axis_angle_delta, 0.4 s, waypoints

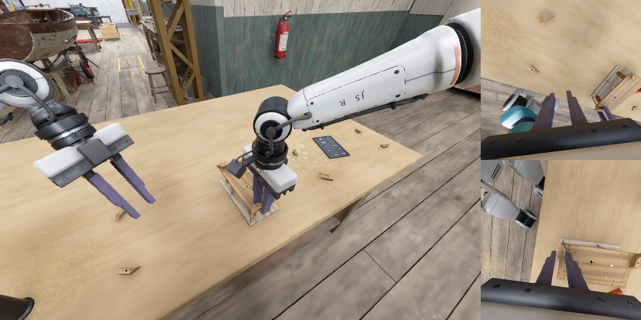R 410 -69 846, 0 0 -100, 87 49 0, 25. L 365 207 925, -21 -37 -91, 87 -50 0, 29. Base. Camera 153 -3 1252, 73 -2 -68, -3 -100 0

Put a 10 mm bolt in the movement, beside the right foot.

right position: -0.7 -2.0 3.6; rotation: 0.87 0.49 0.00 3.6; gripper: 3.3
left position: 0.0 0.0 0.0
base: 0.0 0.0 0.0
